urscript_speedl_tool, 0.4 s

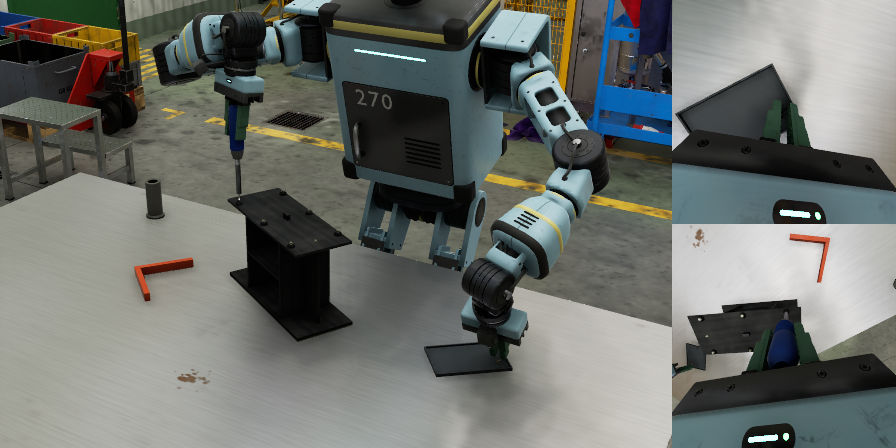R -202 613 1749, -10 99 -8, -63 0 78, 29. L 316 938 1440, 23 90 37, 86 0 -52, 10. Base. Camera 966, 0 42 91, 100 -1 0

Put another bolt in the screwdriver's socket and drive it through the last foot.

speedl(in_tool([0.001, 0.002, 0.007, 0.00, 0.00, 0.00]), a=5) # right
rq_move(254) # right
speedl(in_tool([0.000, 0.000, 0.000, 0.00, 0.00, 0.00]), a=5) # left
rq_move(232) # left
set_base([0.000, 0.000, 0.000])
